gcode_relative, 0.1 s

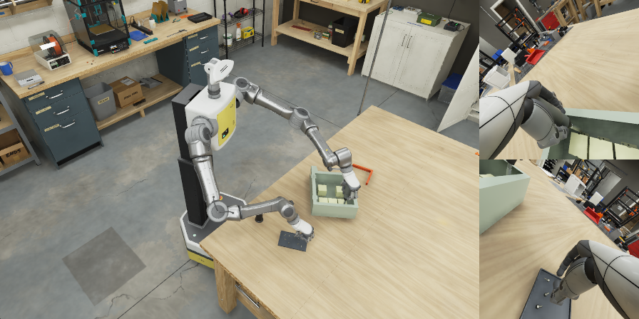R 693 -268 35, 0 0 -100, 100 3 0, 1, tips 18 38 122, 19 63 124, 7 47 80, -11 44 71. L 837 12 154, -3 7 -100, -84 54 6, 22, tips 15 -30 133, 25 -69 134, 7 -68 134, -11 -46 61. Base. Camera 844 -1337 1554, -32 66 -68, 91 42 -1

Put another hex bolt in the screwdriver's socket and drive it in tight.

T1 G91 G1 X0.0 Y0.0 Z0.0 A0.0 B0.0 C0.0 S1.4
T2 G91 G1 X-0.4 Y-0.1 Z-0.4 A0.0 B0.0 C0.0 S7.0
